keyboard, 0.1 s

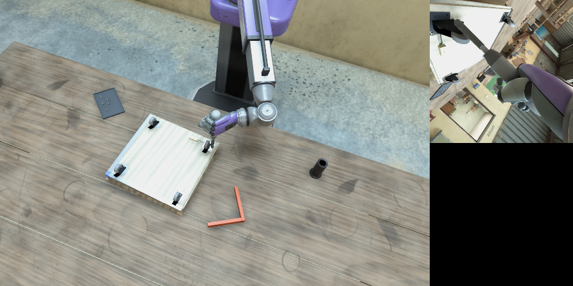R -5 894 668, -85 4 53, -51 19 -84, 0, tips 35 65 102, 19 32 74, 6 29 74, -8 26 69, -20 27 70. Base. Camera 1107, 5 85 53, 100 -5 0

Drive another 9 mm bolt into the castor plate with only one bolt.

-
